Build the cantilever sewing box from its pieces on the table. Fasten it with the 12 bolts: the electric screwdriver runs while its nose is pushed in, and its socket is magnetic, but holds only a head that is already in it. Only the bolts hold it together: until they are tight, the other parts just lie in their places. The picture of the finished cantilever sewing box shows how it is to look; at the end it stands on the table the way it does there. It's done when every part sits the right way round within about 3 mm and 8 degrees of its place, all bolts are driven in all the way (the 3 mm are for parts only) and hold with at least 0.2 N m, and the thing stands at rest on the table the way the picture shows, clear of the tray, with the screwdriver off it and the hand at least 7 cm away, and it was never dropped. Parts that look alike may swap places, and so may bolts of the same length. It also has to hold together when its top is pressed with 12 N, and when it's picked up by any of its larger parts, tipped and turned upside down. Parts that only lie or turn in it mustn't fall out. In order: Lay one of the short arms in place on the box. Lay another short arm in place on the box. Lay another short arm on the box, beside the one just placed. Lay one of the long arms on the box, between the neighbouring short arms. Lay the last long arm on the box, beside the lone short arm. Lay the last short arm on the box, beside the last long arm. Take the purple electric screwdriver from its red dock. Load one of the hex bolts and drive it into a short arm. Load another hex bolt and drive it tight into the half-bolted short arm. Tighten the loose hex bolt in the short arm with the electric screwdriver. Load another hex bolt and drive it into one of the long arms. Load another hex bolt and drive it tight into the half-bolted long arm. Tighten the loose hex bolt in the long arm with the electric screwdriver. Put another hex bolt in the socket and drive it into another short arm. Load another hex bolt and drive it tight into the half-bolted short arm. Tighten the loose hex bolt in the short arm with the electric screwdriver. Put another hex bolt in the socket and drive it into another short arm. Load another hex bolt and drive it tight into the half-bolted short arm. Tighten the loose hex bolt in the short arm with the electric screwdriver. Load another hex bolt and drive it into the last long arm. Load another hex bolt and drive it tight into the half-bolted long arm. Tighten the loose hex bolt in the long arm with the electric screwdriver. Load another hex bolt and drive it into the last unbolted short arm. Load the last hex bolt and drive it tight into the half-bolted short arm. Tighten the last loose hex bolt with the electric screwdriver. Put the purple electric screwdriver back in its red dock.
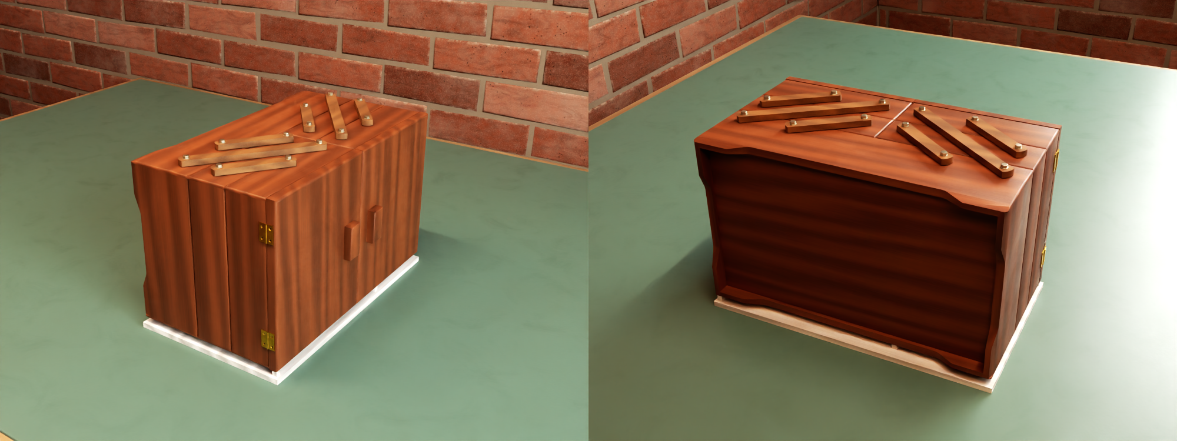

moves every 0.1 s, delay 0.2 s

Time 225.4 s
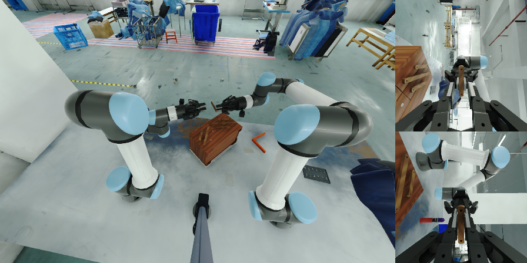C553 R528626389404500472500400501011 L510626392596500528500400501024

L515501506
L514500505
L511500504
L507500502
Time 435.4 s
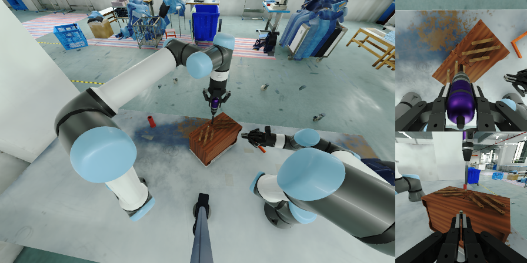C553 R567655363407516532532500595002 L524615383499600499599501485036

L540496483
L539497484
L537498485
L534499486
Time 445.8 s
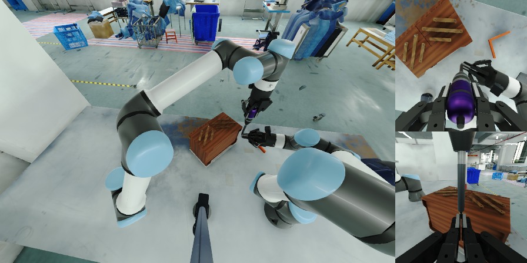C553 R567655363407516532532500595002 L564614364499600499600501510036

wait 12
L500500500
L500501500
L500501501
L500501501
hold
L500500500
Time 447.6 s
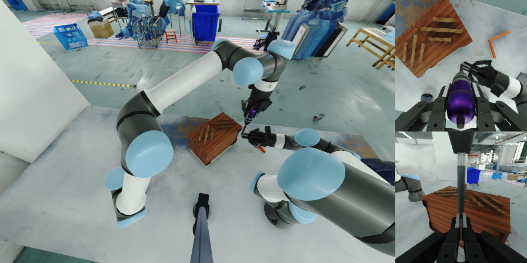C553 R567655363407516532532500595002 L564615364499600499600501510036

L500500500
L500501500
hold
hold
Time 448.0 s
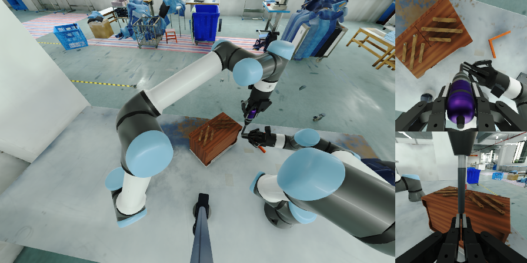C553 R567655363407516532532500595002 L564616364499600499600501510036

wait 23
R500500500500500501506
hold
hold
hold
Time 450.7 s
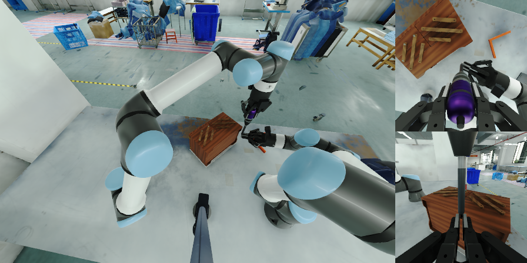C553 R567656363406515532532501595013 L564616364499600499600501510036

hold
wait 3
R501500499 L499498500
R509498497 L493496501500501500500
R518498494500500499503 L486494501500502500500
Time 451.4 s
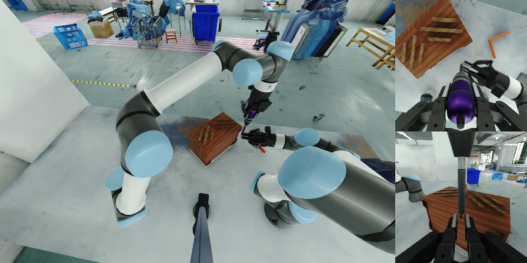C553 R567656363406515532532501595012 L564616364499600499600501510036

R527500492496500497503 L475495498500503500500
R533503489492500494495 L465498494500505500500
R537507487488501492500 L459499491501505500500
R539510486486502490500 L457499490501505500500
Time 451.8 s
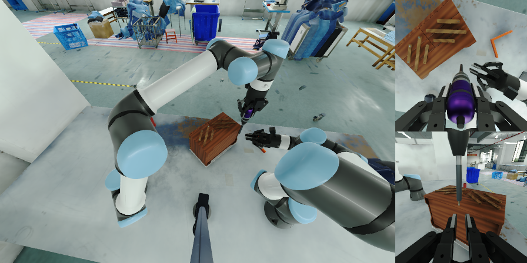C553 R574655360407518532533502594015 L558615364499600499600501507036

R539512486486503490500 L457500489500505500500
R539512486486504490500 L457500487500505501500
R540513486486505489500 L456501487500505501500
R541514486486506489500 L457501488500505500500
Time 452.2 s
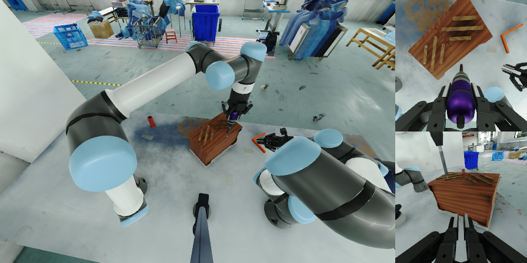C553 R590659354411535531537515592009 L540615360500600499600500499036

R540516486486507490500 L460501489500505500500
R538517487487507490500 L464501490500505501500
R538515487487508490500 L469501491500505501500
R538513487487509490500 L476501494500504501500
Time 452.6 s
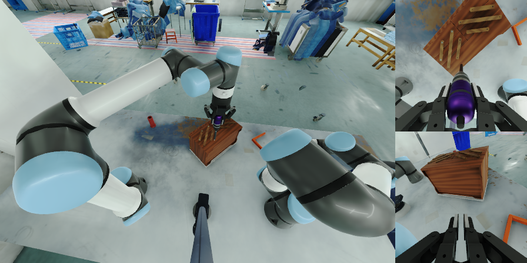C553 R607665348420552530548527583009 L522616355500600499600500491036

R538513487487509490500 L485502496
R540513487488509490500 L491503497500501501500
R539514487488510490500 L496502499
R538515487488511490500
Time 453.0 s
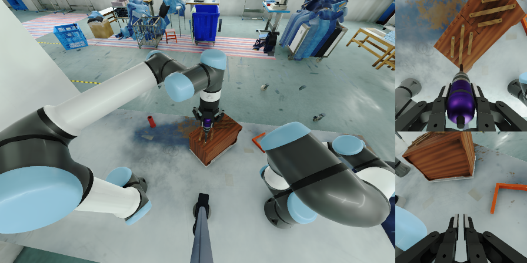C553 R624671343431567528562534571009 L511617352499600499599501486036

R540516487489512491500
R540515488490512491500
R541515487489512491500
R540515487489512491500
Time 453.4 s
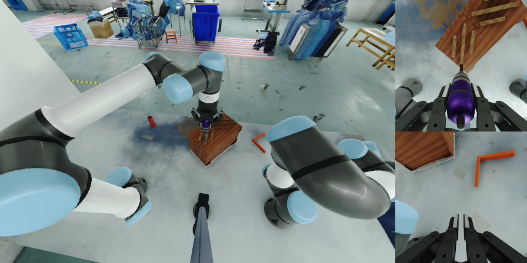C553 R640677337445579526576536554009 L510618351499600499599501485036

R540515487490513491500
R540514488491513491500
R540514488491513491500
R541515487491513490500
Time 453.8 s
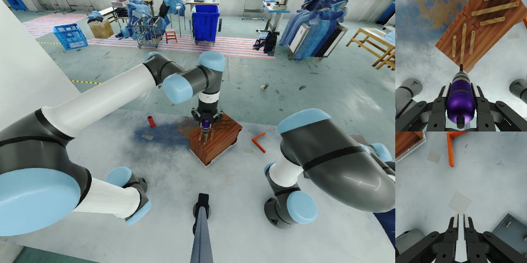C553 R658684331459588522588533533009 L510618351499600499599501485036

R541515485491514490500
R541515484491514491500
R539514485491514491500
R536513487492514491500
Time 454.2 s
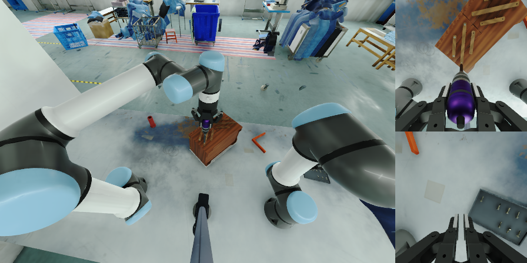C553 R675690326473595517596525512009 L510618351499600499599501485036

R533512489492514491500
R529512490492514491500
R523510492493514491500
R518509493494514491500
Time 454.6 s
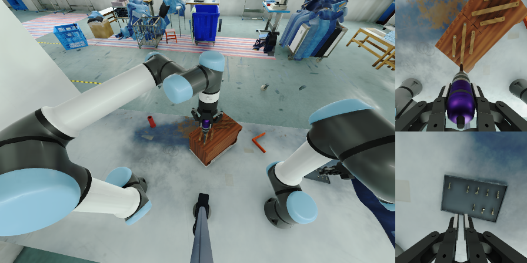C553 R688695320485598510598516492009 L510618351499600499599501485036

R513508495495510493500
R508508497497506496500
R503505499
R501502499
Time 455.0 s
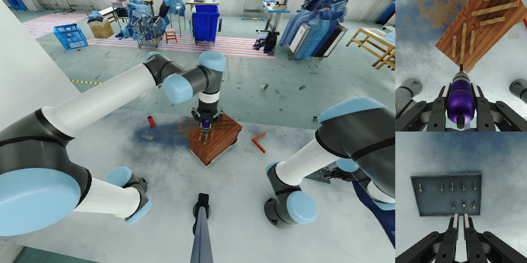C553 R698700317497600502596503471009 L510618351499600499599501485036

hold
R500500500
hold
hold
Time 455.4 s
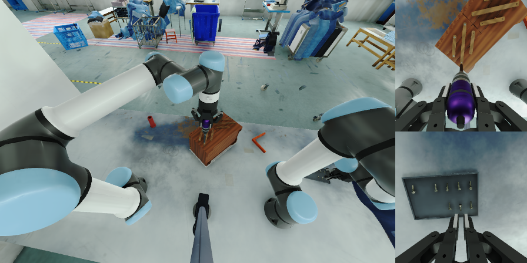C553 R699702316499600501595501468009 L510618351499600499599501485036

hold
hold
hold
hold
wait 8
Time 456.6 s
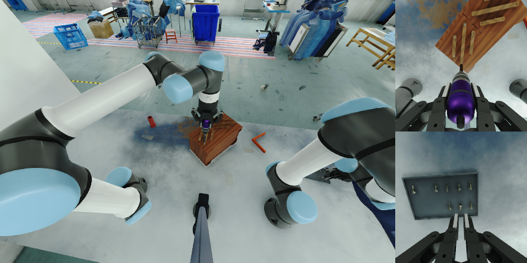C553 R699701316499600501595501468009 L510618351499600499599501485036

hold
hold
hold
hold
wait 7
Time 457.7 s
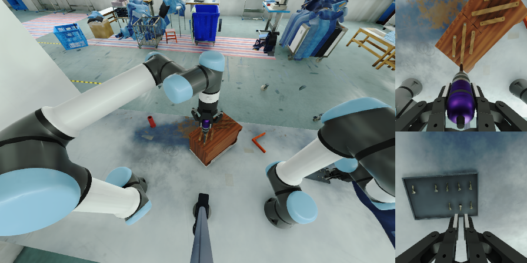C553 R699701316499600501595501468009 L510618351499600499599501485036

hold
hold
hold
hold
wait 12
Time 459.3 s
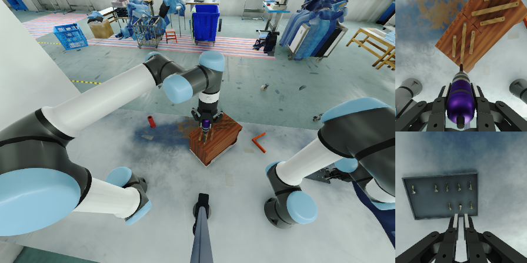C553 R699701316499600501595501468009 L510618351499600499599501485036

hold
hold
hold
hold
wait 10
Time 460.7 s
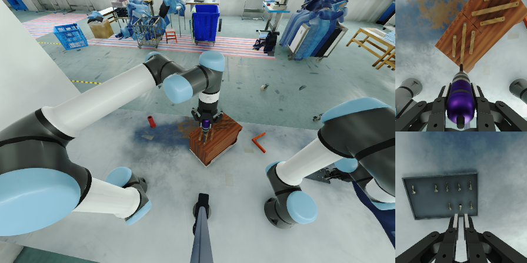C553 R699701316499600501595501468009 L510618351499600499599501485036

hold
hold
hold
hold
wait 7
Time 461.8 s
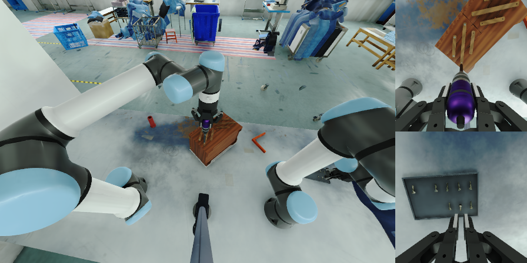C553 R699701316499600501595501468009 L510618351499600499599501485036

hold
hold
hold
hold
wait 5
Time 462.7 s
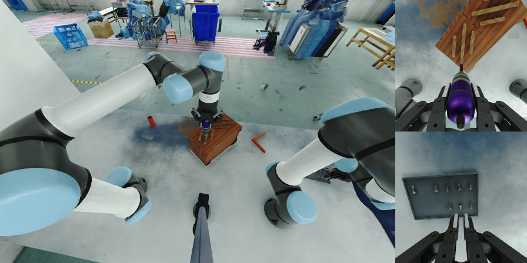C553 R699701316499600501595501468009 L510618351499600499599501485036

hold
hold
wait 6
R500502500 L500501500
R500508501500498500500 L501505501
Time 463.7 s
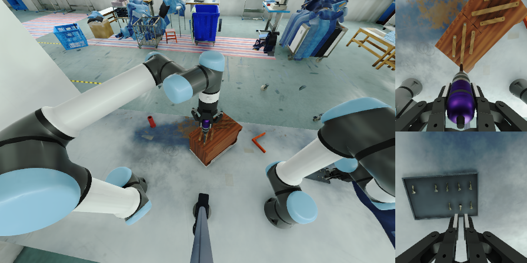C553 R699701316499600501595501468009 L510618351499600499599501485036

R500514501500497500500 L501508501
R500516500500497500500 L501507501
R500513500 L500504501
R500510500
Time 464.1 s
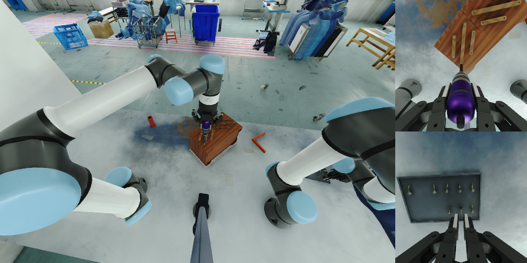C553 R699706317499600500596501471009 L510621352499600499599501485036

R500506500
hold
hold
hold
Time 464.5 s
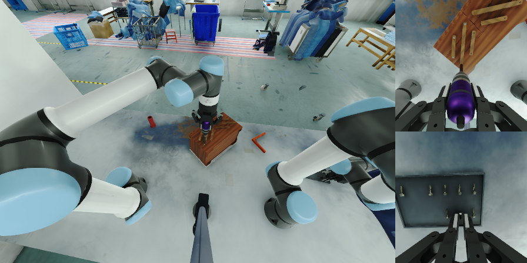C553 R699709317499600500596501472008 L510622352499600499599501485036

hold
hold
hold
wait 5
R499501500500500500497
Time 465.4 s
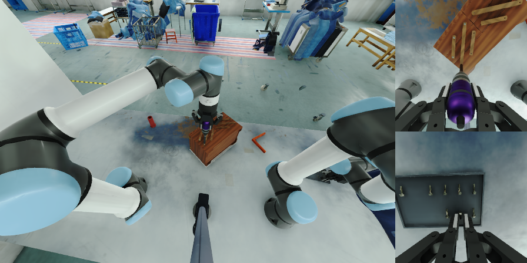C553 R699709317499600500596501472008 L510622352499600499599501485036

L500500500
L500501500
R500501500 L500501500
L500501499
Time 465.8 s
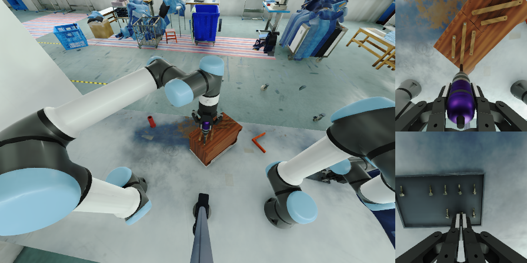C553 R699709317500600500596500472002 L510622352499600499599501485036

L500501499
L500501500
L500500500
hold
